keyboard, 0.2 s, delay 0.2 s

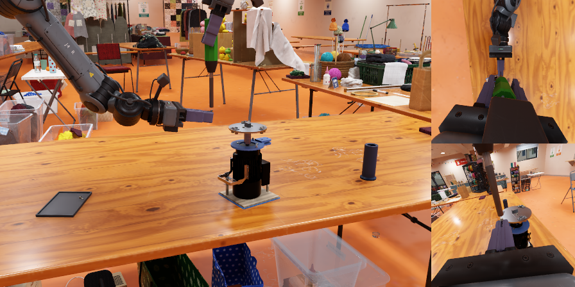R -23 250 1080, 95 16 25, 26 0 -97, 2. L -19 53 1082, -35 94 -3, -8 1 100, 37. Base. Camera 1236, 0 29 96, 100 1 0

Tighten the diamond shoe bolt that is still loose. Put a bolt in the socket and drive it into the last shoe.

R> x2 L> f3 x37
